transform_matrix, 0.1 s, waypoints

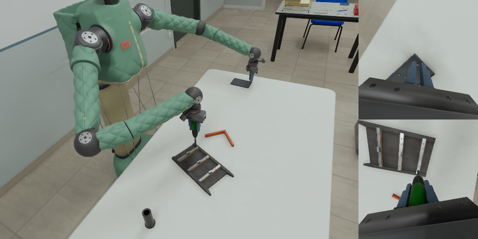R 668 -222 176, 0 0 -100, -100 0 0, 31. L 767 588 43, 0 0 -100, 51 -86 0, 11. Camera 1070 -1028 1011, -40 65 -65, 88 46 -8
right matrix: 0.002 -1.000 0.000 0.668 -1.000 -0.002 0.000 -0.222 0.000 0.000 -1.000 0.176; gripper: 0.031
left matrix: 0.859 0.511 -0.004 0.767 0.511 -0.859 -0.004 0.588 -0.005 0.001 -1.000 0.043; gripper: 0.011

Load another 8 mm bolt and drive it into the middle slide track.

right matrix: -0.001 -1.000 -0.003 0.668 -1.000 0.001 0.000 -0.222 0.000 0.003 -1.000 0.173; gripper: 0.000
left matrix: 0.860 0.511 0.000 0.767 0.511 -0.860 -0.006 0.588 -0.003 0.005 -1.000 0.044
